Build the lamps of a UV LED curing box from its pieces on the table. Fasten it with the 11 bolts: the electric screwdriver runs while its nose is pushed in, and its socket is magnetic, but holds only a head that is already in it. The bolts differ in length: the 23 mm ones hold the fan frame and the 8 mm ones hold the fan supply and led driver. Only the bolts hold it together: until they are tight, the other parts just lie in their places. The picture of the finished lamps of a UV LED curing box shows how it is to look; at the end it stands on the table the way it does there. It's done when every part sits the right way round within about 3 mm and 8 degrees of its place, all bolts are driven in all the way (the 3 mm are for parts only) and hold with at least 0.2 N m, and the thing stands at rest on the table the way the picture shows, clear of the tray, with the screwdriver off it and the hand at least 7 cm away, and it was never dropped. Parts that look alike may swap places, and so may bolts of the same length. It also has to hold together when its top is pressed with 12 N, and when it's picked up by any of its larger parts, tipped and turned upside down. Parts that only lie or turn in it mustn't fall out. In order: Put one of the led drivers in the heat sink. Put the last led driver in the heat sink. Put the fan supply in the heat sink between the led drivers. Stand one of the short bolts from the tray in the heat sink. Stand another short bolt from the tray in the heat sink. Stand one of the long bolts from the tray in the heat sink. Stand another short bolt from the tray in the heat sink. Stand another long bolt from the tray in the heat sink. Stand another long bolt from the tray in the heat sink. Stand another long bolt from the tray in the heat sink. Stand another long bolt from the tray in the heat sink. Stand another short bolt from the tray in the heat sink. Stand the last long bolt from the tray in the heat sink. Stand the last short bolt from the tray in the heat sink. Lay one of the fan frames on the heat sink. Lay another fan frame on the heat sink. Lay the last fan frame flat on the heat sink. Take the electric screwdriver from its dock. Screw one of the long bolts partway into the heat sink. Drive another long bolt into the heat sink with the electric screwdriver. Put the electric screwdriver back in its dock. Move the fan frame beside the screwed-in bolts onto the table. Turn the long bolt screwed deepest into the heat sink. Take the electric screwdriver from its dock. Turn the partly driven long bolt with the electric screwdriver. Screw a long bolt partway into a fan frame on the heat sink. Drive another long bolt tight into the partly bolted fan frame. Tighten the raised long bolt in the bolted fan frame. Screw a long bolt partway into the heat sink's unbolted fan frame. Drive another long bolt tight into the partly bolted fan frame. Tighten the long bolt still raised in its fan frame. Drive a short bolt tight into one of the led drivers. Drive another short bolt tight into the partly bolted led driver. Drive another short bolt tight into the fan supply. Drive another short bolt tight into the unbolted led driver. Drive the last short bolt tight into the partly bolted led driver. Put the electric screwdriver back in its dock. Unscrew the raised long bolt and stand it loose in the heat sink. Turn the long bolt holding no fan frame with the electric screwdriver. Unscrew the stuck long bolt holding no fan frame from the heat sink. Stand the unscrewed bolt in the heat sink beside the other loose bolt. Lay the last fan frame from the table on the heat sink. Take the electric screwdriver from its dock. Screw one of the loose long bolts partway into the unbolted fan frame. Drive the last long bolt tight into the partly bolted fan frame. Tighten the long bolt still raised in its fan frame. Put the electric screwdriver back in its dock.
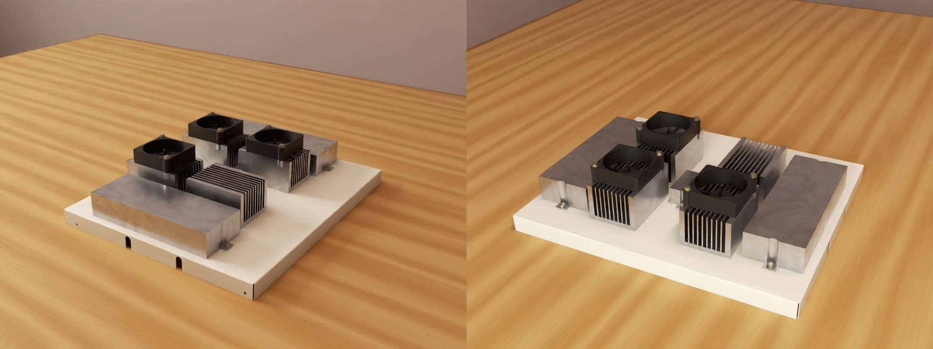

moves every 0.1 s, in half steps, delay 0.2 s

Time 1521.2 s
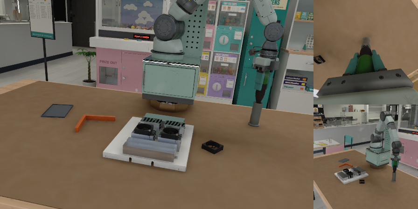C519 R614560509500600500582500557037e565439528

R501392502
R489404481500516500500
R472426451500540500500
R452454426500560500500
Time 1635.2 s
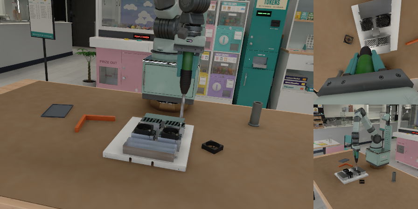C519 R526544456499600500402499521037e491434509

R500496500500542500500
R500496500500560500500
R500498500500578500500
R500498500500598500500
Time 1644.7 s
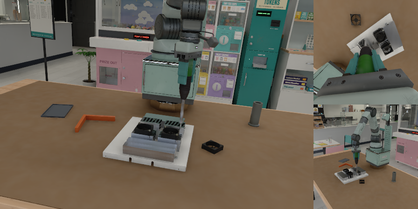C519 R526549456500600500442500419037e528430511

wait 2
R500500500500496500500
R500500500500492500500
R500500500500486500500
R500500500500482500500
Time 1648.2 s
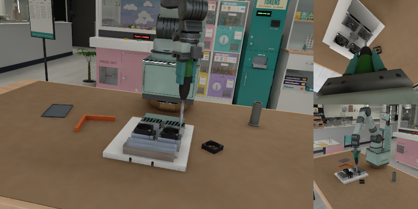C519 R526550457500600500566500575037e508431509

R500494500500378500500
R500494500500380500500
R500494500500380500500
R500496500501378502500
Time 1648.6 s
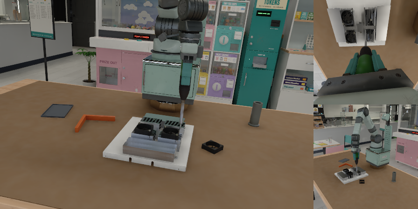C519 R526550457500600500485500599037e501432508

R500496500501378502500
R498498501500384500500e452520489
R498498501502400499500
R498498501501416502500
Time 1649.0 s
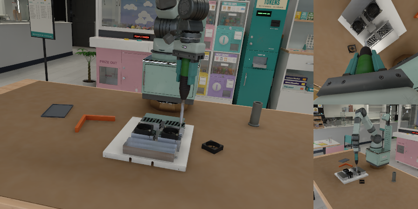C519 R526549456500600500414500552037e493435506

R500500500501436502500
R500500500500458500500
R500500500502478499500
R500500500
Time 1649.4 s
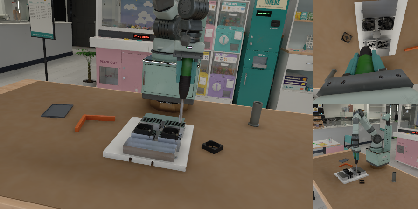C519 R526549456499600500400499500037e487438505

hold
hold
hold
R501498502
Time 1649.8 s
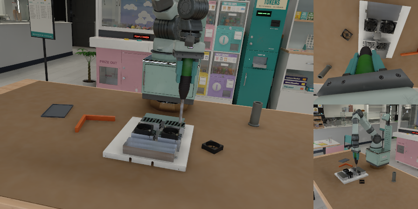C519 R526549456499600501400499493037e487438505

R501492502
R501488502500506500500
R502490499499520498500
R499496498500540500500
R499498498500560500500
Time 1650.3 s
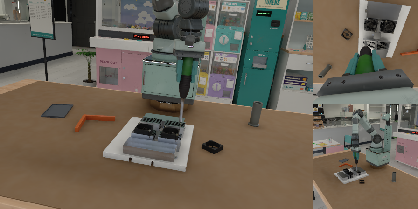C519 R526548457500600501400500496037e487437506

R500496500498578501500
R501496502500596500500
R498498501500608500500
R499498498500616500500
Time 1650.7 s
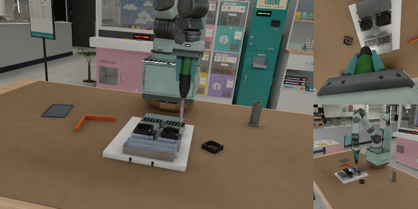C519 R526548457500600500409500542037e493434507

R500498500501616502500
R500496500500618500500
R498498501500616500500
R498498501500616500500
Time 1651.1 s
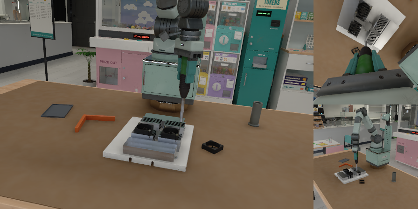C519 R526548457500600500470500595037e501431509

R500498500500618500500
R500496500500620500500
R503498501500620500500
R503498501500618500500
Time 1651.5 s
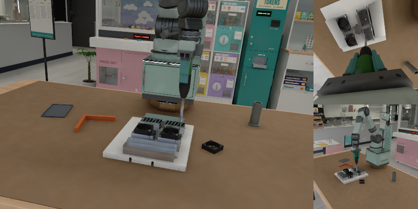C519 R526548457500600500550500586037e508430510

R500498500500618500500
R498496501500618500500
R500496500500618500500
R500496500500618500500
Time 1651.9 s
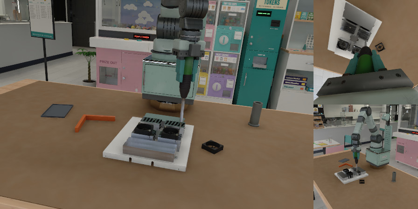C519 R526548457500600500598500519037e514429511

R500498500500616500500
R502500499500618500500
R502500499500620500500
R500498500500620500500
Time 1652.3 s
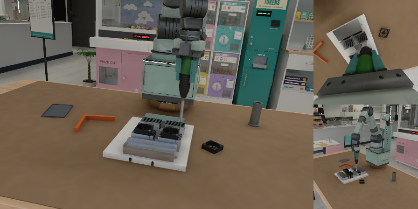C519 R526548457500600500580500440037e520429512

R500496500500616500500
R502498499500616500500
R502498499500616500500
R500498500500620500500
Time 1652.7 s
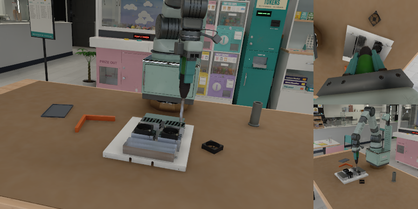C519 R526548457500600500509500400037e526429512

R500496500500620500500
R500498500500618500500
R500498500498610501500
R500498500498598501500
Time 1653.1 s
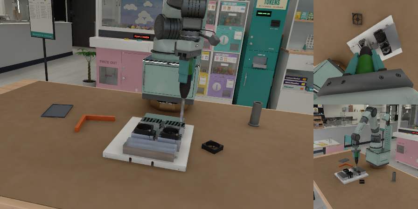C519 R526548456500600501431501428037e532430512

R500498500500582500500
R499498498500558500500
R499498498500540500500
hold
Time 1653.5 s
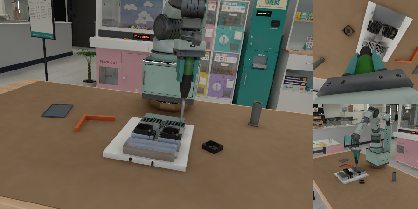C519 R526548456501600500401501485037e537431513

R500498500500506500500
hold
hold
hold
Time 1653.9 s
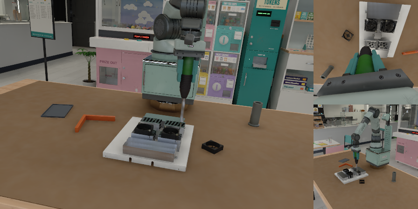C519 R526548456500600500400500497037e538432513

R500498500
R500502500
R500506500
R498508501
R498506501
R500498500
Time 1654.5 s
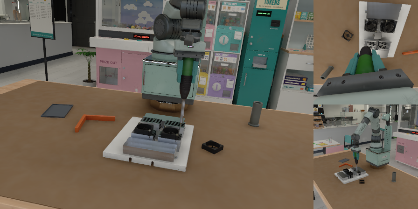C519 R526549456500600500400500497037e538432512

hold
hold
hold
hold
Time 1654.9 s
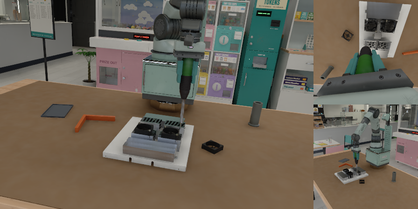C519 R526549456500600500400500497037e538432512

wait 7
R498500501
R498500504
hold
R500498500
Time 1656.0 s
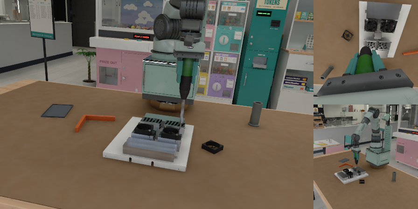C519 R526549457500600500400500497037e538432512

R502498499503500501500
R502500499
R502500499
hold
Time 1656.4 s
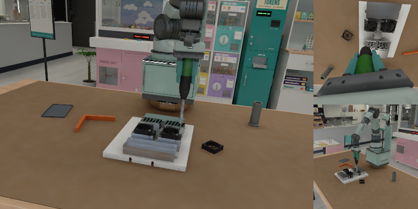C519 R526549456500600500400500497037e538432512

hold
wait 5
R500500500500498500500
R500500500502494499500
R500500500502488499500
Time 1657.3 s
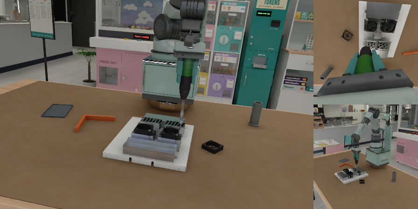C519 R526549456500600500400500497037e538432512

R501500502500484500500
R501500502500484500500
R500500500502488499500
R500500500502492499500
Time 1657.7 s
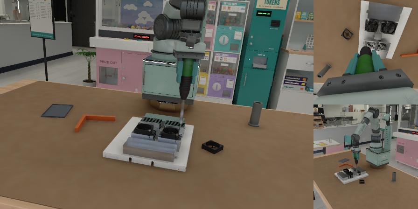C519 R526549456500600500401500488037e537432512

hold
hold
hold
hold
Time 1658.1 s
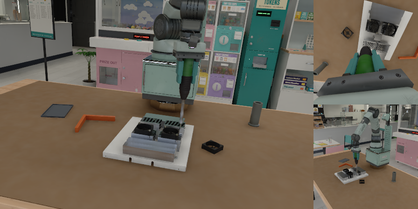C519 R526549456500600500401500483037e537432512

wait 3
R500500500500496500500
R500498500500492500500
R500500500502488499500
R500500500502484499500
R501498502500484500500
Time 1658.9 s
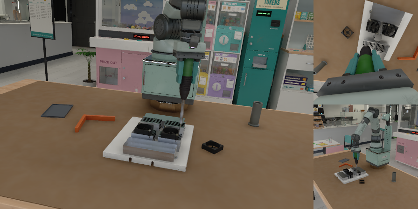C519 R526549456500600500402500478037e536432512

R501498502500488500500
R500500500
R500500500502498499500
hold
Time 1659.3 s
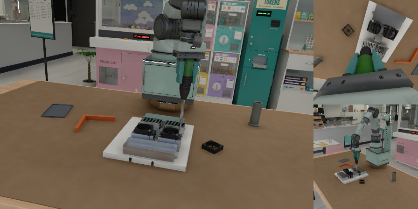C519 R526549456500600500405500470037e536432512

hold
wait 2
Re517506500
hold
R501500502500496500500
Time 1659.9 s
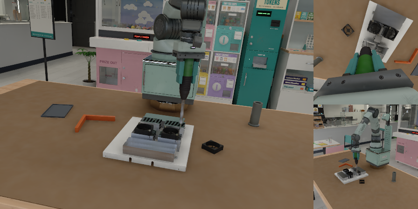C519 R526549456500600500405500470037e537432512

R500500500500492500500
R500500500502486499500
R500500500502484499500
R500500500500486500500
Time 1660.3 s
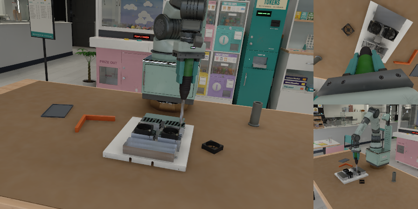C519 R526549456500600500406500465037e538432512

R500498500500488500500
hold
R500498500
hold
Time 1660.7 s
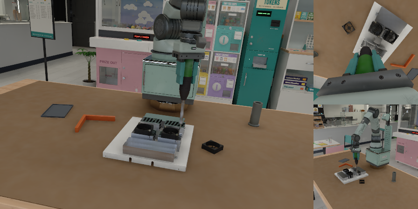C519 R526550456500600500410500457037e537432512

hold
hold
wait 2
R500498500502498499500
R500496500502486499500
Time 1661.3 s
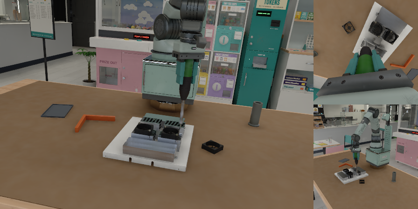C519 R526550456500600500410500457037e537432512

R500496500500470500500
R501496502500448500500
R500496500502430499500
R500496500502410499500
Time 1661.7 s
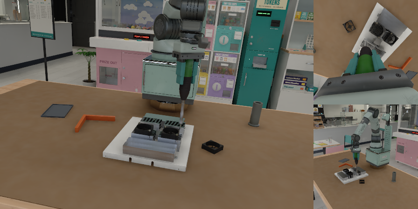C519 R526550456500600500417500444037e535432512

R501496502502394499500
R499496503500386500500
R499496503500384500500
R498496501502384499500
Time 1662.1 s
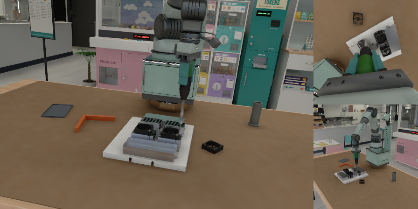C519 R526550456500600500470500405037e530430511

R499496498503382501500
R499496498500384500500
R500496500500384500500
R498496501500382500500
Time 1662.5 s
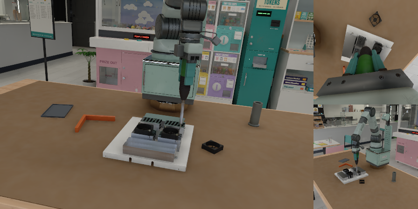C519 R526550457500600500550500413037e523430510

R500496500500382500500
R499496498500384500500
R500496500500384500500
R498496501500384500500
